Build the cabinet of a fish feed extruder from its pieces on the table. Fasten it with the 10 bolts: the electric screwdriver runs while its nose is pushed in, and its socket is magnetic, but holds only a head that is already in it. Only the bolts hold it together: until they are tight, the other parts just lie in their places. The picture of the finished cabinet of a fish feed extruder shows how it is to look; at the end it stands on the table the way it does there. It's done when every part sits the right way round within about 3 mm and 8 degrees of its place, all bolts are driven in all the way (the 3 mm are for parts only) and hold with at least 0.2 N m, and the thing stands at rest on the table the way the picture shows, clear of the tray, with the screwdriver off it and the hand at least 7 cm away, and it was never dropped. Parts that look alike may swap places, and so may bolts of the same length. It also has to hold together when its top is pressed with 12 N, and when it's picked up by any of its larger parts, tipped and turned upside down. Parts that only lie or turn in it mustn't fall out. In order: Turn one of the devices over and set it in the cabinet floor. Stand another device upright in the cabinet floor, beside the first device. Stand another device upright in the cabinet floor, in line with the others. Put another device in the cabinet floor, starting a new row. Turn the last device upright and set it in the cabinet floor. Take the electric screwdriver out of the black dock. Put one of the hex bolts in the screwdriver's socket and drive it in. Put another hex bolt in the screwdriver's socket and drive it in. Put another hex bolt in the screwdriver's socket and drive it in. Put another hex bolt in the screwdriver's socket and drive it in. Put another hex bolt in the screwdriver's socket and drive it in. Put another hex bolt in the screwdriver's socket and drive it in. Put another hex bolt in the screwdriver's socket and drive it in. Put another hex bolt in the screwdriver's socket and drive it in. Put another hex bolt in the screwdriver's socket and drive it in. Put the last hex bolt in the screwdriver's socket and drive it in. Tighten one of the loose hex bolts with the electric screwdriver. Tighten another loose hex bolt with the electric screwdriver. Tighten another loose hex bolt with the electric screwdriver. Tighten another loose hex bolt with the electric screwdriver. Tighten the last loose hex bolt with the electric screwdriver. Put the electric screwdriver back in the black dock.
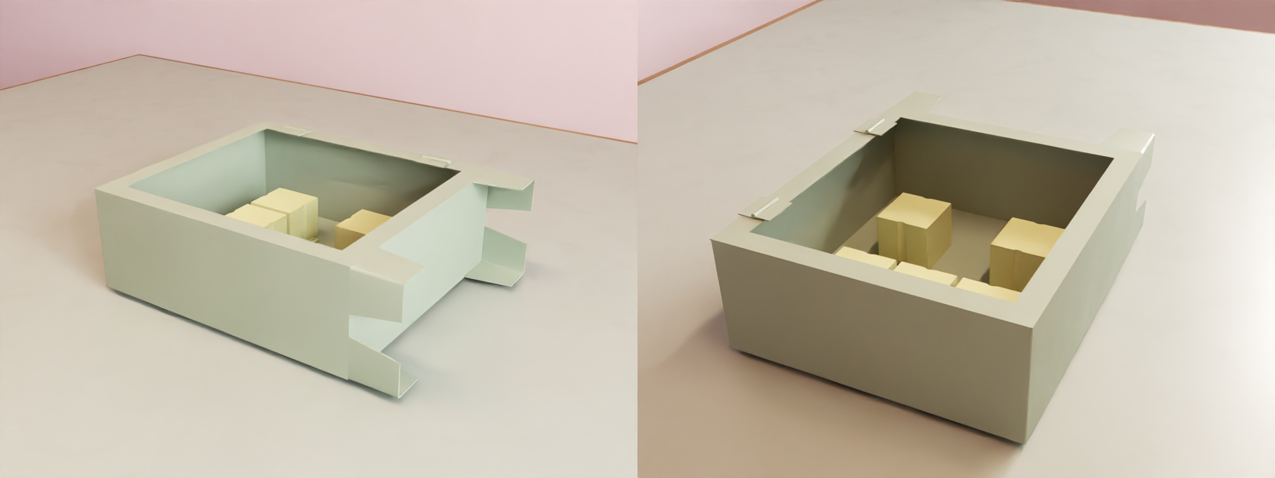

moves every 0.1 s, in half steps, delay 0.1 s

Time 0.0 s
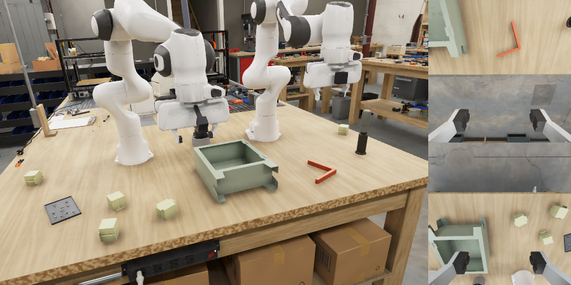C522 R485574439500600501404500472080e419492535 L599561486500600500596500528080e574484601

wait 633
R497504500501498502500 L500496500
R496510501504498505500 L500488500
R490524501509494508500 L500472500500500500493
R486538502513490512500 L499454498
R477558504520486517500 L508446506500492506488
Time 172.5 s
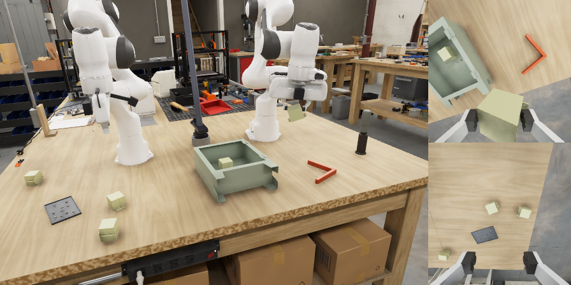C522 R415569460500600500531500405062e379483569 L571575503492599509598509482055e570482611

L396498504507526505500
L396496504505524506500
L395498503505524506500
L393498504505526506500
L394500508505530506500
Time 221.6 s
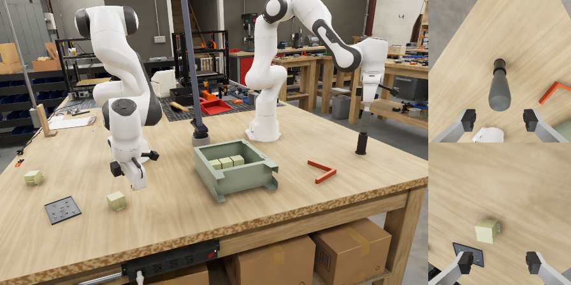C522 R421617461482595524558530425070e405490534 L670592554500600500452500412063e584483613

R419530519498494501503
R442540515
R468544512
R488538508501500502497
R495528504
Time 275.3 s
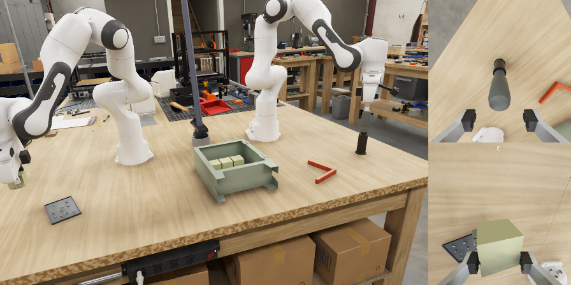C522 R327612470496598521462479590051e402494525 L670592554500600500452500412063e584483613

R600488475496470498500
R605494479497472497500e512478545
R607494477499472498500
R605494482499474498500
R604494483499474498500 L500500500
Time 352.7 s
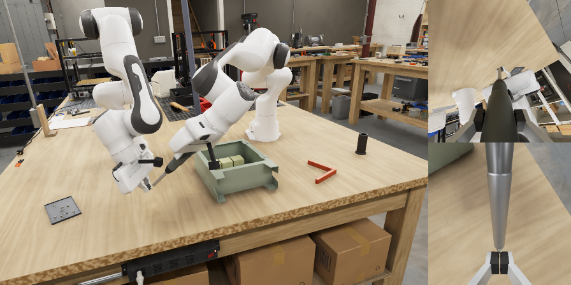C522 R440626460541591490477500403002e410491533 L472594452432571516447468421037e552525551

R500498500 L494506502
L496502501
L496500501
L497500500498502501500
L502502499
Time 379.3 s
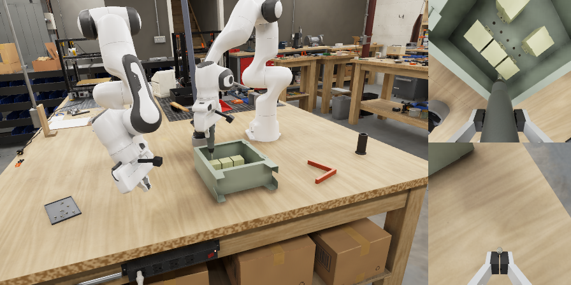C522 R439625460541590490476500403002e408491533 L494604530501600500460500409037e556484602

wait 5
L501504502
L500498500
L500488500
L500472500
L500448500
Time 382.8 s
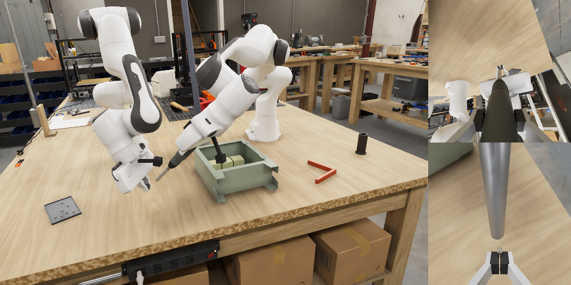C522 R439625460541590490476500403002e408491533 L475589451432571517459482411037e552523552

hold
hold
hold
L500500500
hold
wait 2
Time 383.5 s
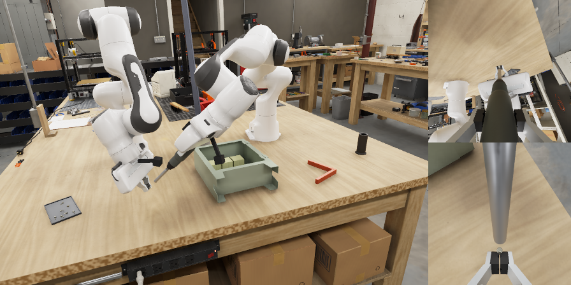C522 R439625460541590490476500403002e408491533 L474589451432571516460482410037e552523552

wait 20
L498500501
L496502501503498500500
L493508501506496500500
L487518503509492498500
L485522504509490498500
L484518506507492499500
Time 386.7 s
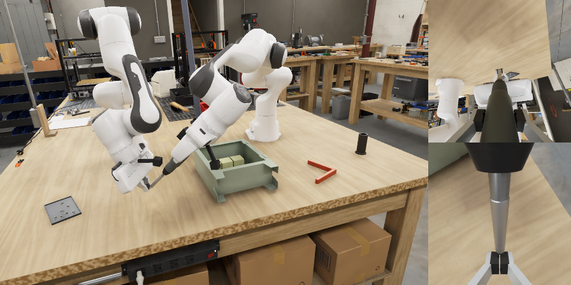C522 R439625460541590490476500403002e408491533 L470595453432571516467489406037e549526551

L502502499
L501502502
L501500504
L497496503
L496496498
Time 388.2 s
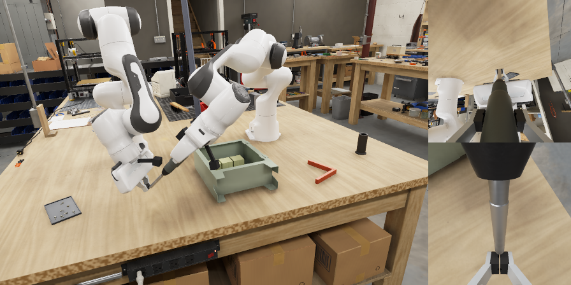C522 R439625460541591490476500403002e408491533 L469595453432572517468492406037e549526551

L498502501520476496500
L500498500522478495500
L500500500520478496500
L498498501516482497500
L498498501509490498500
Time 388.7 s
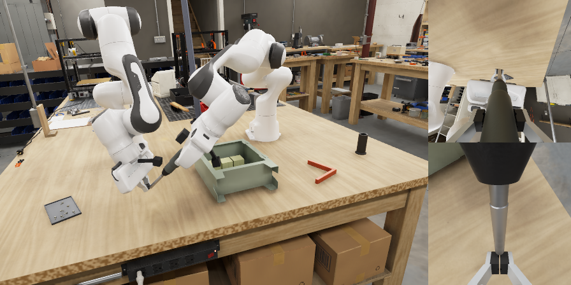C522 R439625460541590490476500403001e408491533 L469595453432571516488511401037e548526551

L499498498
hold
hold
hold
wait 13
R500500500500500500514
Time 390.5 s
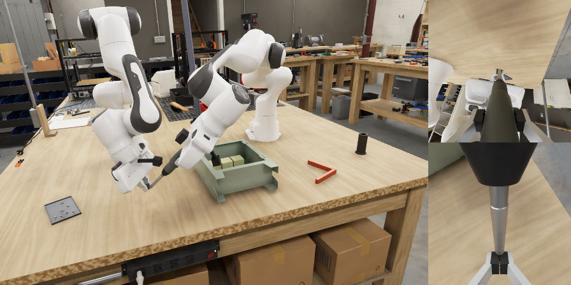C522 R439625460541590490476500403001e408491533 L469595453432571517491514401037e548526551

R500502500500500500508
hold
hold
hold
L504494499
L510490497
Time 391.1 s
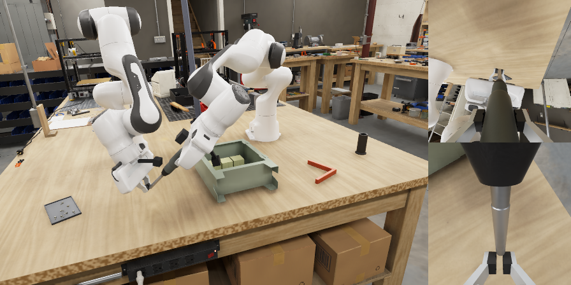C522 R439626460541590490476500403008e408491533 L469595453432571516491514401037e548526551

L520480502500500497500
L530472514499500496500
L538464536497500490500
L543466560496500480500
R497500497501502502500 L544464583495500473500e502404580
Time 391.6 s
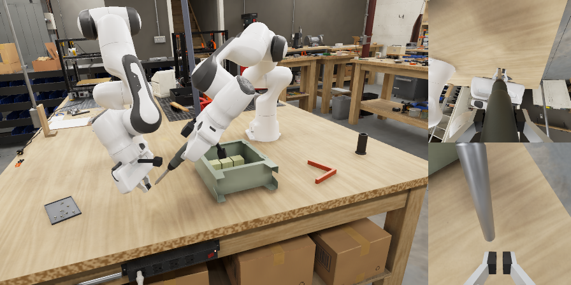C522 R439626460542590490476500403008e408491533 L475590456435574515492513401037e551518555

R493500495503506500500 L548466593494502471500
R485502489507516499500 L551466593494502471500
R476504481511526501500 L554470591495502470500
R465502472517538501500 L550468589495500470500
R455500465521548500500 L547468589494500468500
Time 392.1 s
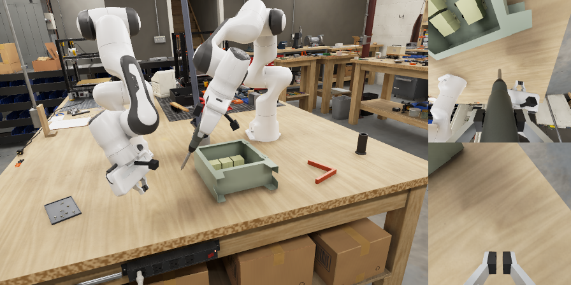C522 R436626457540591490466505406008e408492531 L488582479455589510495508400037e553495578

R445498463524554501500 L545468590494502468500
R438498464525560502500 L550468589495502470500
R432498469525562502500 L554470591495502470500
R427500476525562502500 L558468593495500470500
R423502484524564503500 L555476590495500470500
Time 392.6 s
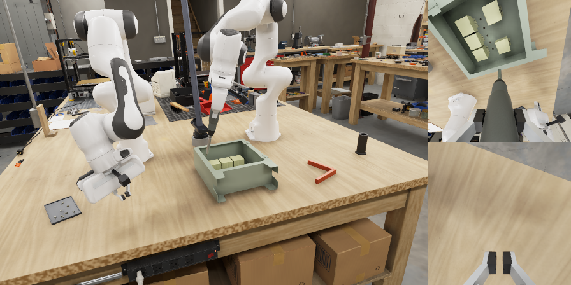C522 R422626448535594492425523438008e406493528 L501574502480598504496503400037e560484602

R423504489521564503500 L550488581495500473500
R422504495521564503500 L535518557499502480500
R424502497521564503500 L516550528499502490500
R423502499522562505500 L505572509502500496500
R422502504521562506500 L500570500
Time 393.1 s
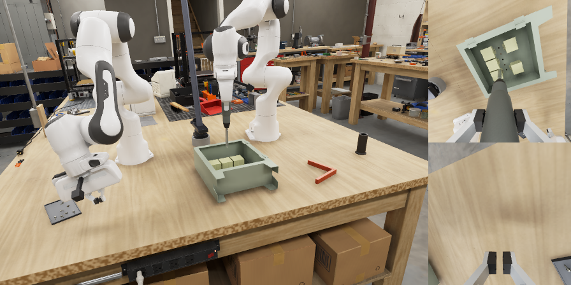C522 R401626445528596494404528497008e403494526 L512576519500600500496500400037e566481618

R421502506520564504500e500504494 L497552497
R427504510518564506500 L499532498
R428504514519564507500 L500514500
R430504523518564509500
R433502536516566507500
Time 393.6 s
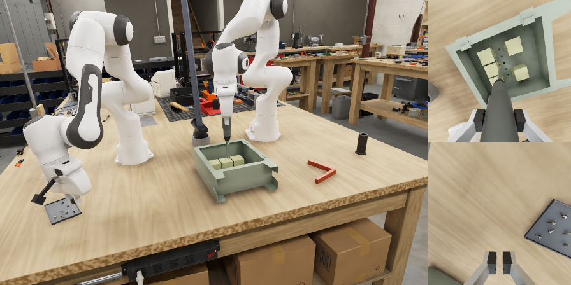C522 R381627448521598498420519556008e403495524 L512588519500600500497500400037e563482612

R438500547515566508500
R442502552513562510500
R446514551512558508500
R456524540511548507500
R470532526507534505500
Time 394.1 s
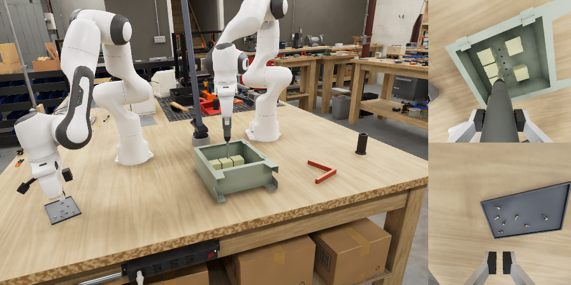C522 R365629459514599501465504594008e402494526 L512588520500600500497500400037e563482612

R485532513504516505500
R494526508501506502500
R498514501
R498506501
L499498498
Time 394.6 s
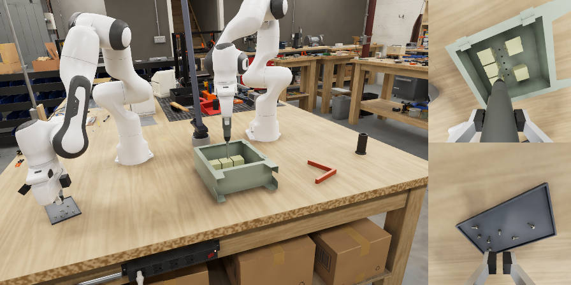C522 R360635463512599502481500598008e402498521 L512588520500600500497500400037e563482612

hold
hold
hold
hold
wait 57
L500504500
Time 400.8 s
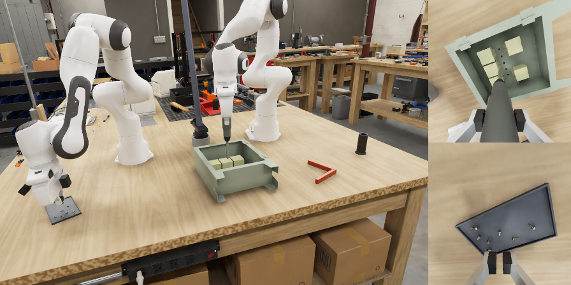C522 R360635463511599502481500598008e402498521 L512588519500600500497500400037e563482612

L501512502
R502506499 L501524502
R506518500500502500500 L500532500
R507530502 L500536500
R506534500 L500532503
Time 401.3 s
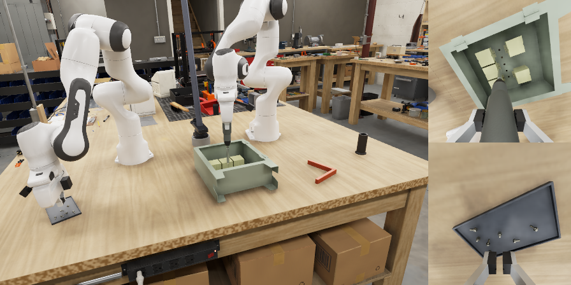C522 R361638463512599502482500598008e402499520 L512594519500600500497500400037e562482609

R502528499 L498528504
R502518499 L498522504
R500510500 L500518503
R500506500 L501510502
R500504500 L500506500502500499500
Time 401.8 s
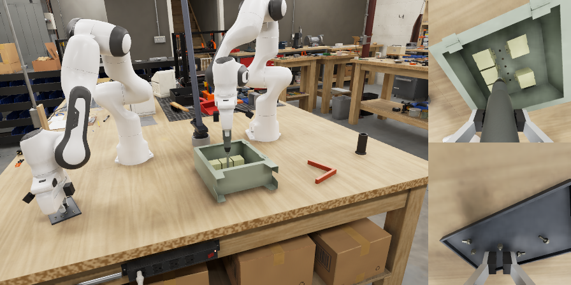C522 R361644463512599502482500598008e402503515 L511601520500600500496500400037e560483605

R500504500
L497500500
R500502500 L497500497
R501502502 L500500497
R501504502 L504500499
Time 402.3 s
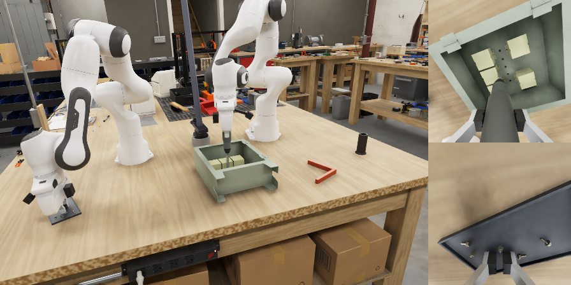C522 R361644463511599502482500598008e402503514 L511602520501600500496500400037e560484604

L504498502
R502502499 L501498504
L497498503
R500502500 L499500498
R498502501500500500492 L500502497
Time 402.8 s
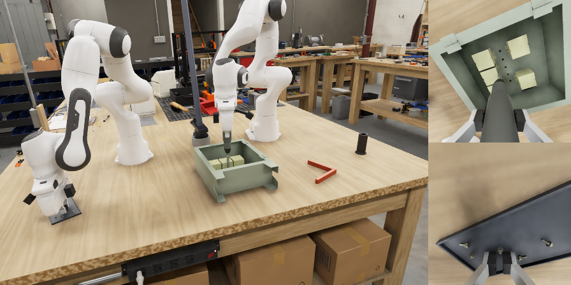C522 R362645463511599502482500598008e402503514 L511602520501600500497500400037e560483604

L502502499
L502502499
hold
hold
hold
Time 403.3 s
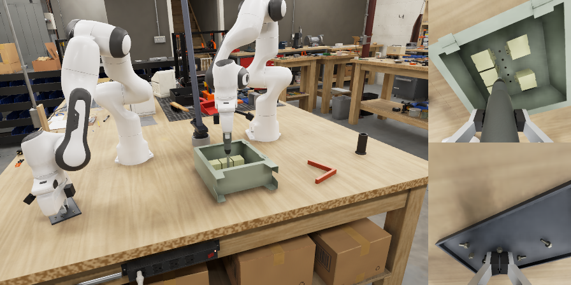C522 R361645463511599502482500598002e402503514 L512603520500600500496500400037e559484603

hold
hold
L500498500499500498500
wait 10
R500496500 L500500500
R500488500 L500504500
R503470497 L500508500
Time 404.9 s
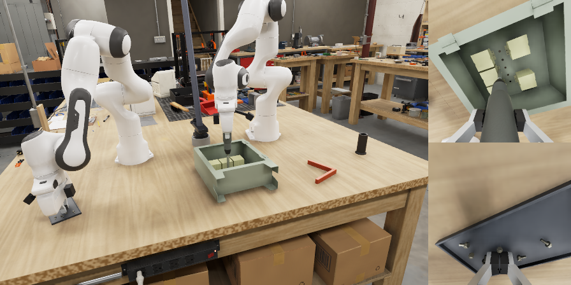C522 R361645463511599502482500598002e402503514 L512603520501600500496500400037e559484603

R506454495500496500500 L502508499
R520452480497480497500 L502508499
R537464463495458494500 L500508500
R551478449491440492500
R559486442488434492500 L501508502
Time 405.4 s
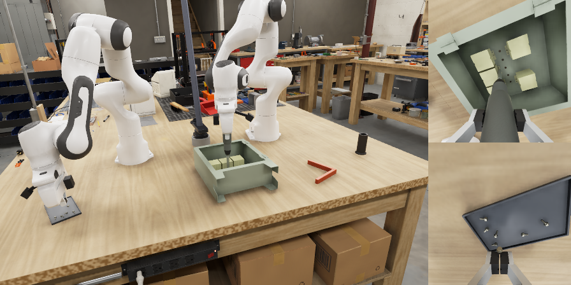C522 R366635459513599502467503594002e402498521 L511603520501600501497501400037e559484602

R562490447485434492500
R566492454485434492500
R569494470482434491500
R578494484482434491500 L501508502
R580492492481436493500
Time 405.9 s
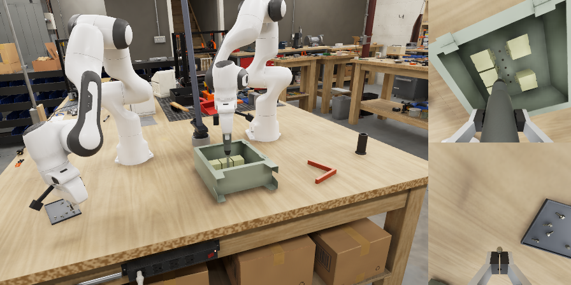C522 R383632447520598499419517556002e402498521 L511604520501600501496501400037e559484602

R580490495482436494500e513492512
R577490498482434494500
R580488498479434494500
R578488502479436494500
R579488504478436495500
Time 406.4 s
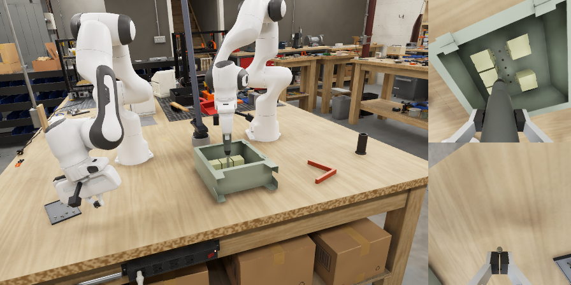C522 R404630446527596496404527495002e404496524 L511604520501600500496500400037e559484602

R576490506475436495500
R573490512475436495500
R565494521475436495500
R561494532475436495500
R558496537473440496500 L500504500
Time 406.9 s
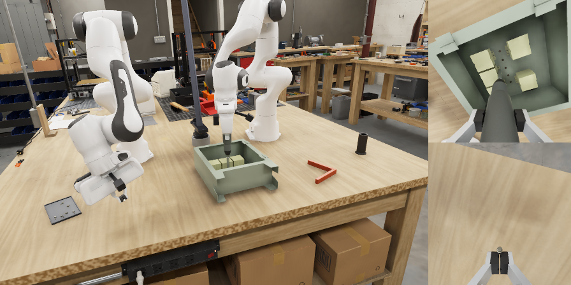C522 R423627449534594493427522436002e406494527 L511604520501600500497500400037e559484602

R558494540475442498500 L500500500
R550496537477448498500 L502498499
R539494530480458498500 L503498500
R527498522486470499500
R519498513492482499500
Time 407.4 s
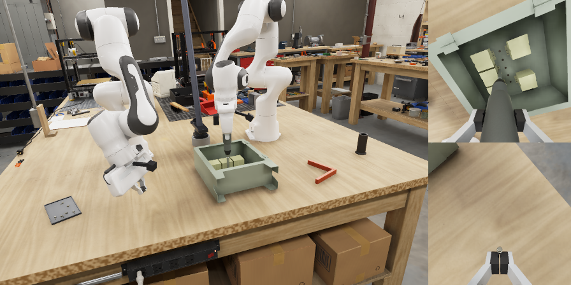C522 R437626458540591490468504406002e407491531 L512604520500600501496501400037e559484602

R511500507497490500500
hold
hold
hold
hold
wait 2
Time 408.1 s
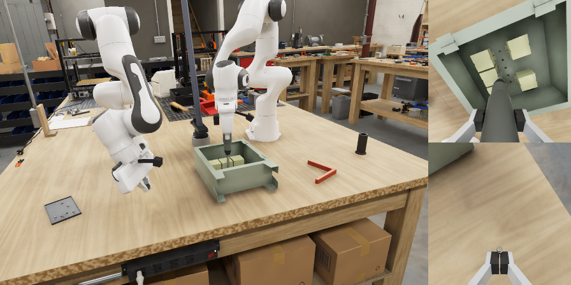C522 R439626460541591490476500403002e407491532 L512604520500600500496500400037e559484602

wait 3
L500494500
L500486500
L500470500
L502452499
L502436499
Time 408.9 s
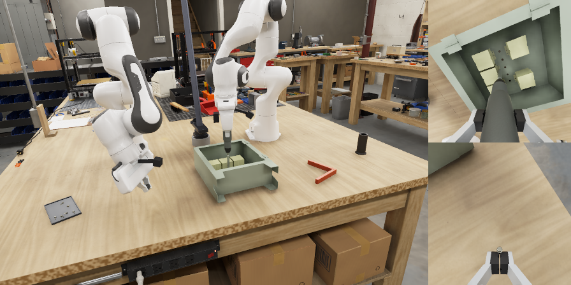C522 R439626460541591490476500403002e407491532 L512600520501600500496500400037e560483604

L500418500
L497402500
L495394497
L488408476502504506500
L475438445503510516500
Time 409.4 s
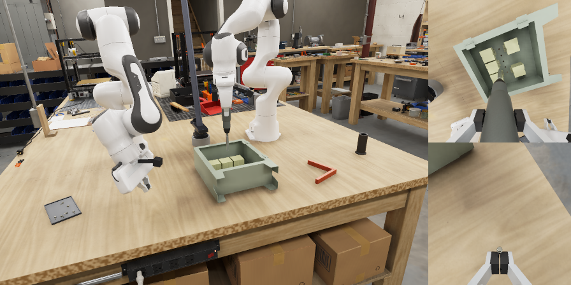C522 R439626460541591490476500403002e407491532 L511577519501600500496500400037e565481616

L465474422507514523500
L459502409506516529500
L458516404503516531500
L458522402502516533500
L457522403500516531500
